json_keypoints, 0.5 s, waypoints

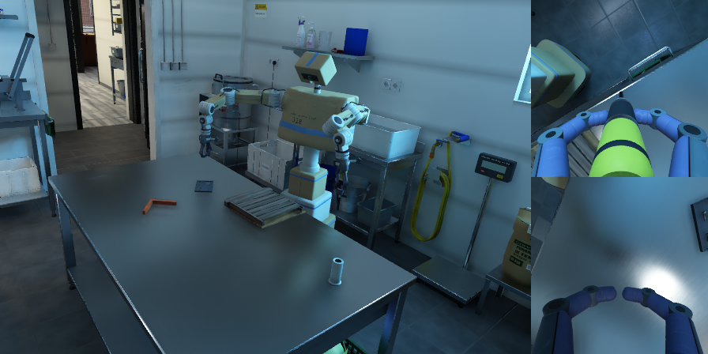R 390 -520 92, 0 1 -100, 97 23 0, 6, tips 0 -12 130, 0 11 130. L 493 420 211, -9 7 -99, 72 70 -1, 24, tips 0 22 130, 0 -19 130. Base. Camera 2075 1050 894, -77 -51 -37, -57 82 7
{"right": {"points": [390.5, -521.7, 212.1, 377.5, -523.5, 92.1, 402.8, -517.5, 92.1], "thumb": [0.0, -11.6, 129.7], "index": [0.0, 11.0, 130.5]}, "left": {"points": [504.0, 411.3, 330.2, 508.8, 435.6, 210.7, 477.1, 404.9, 211.3], "thumb": [0.0, 22.1, 129.9], "index": [0.0, -18.7, 129.6]}, "base": [0.0, 0.0, 0.000]}

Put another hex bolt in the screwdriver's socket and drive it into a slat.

{"right": {"points": [390.8, -521.9, 211.8, 377.7, -523.7, 91.8, 403.4, -517.7, 91.8], "thumb": [0.0, -11.8, 129.8], "index": [0.0, 11.2, 130.6]}, "left": {"points": [504.7, 411.0, 330.2, 504.1, 430.3, 210.8, 482.9, 409.8, 211.3], "thumb": [0.0, 1.9, 118.0], "index": [0.0, 10.9, 106.7]}, "base": [-1.3, -21.8, 0.262]}
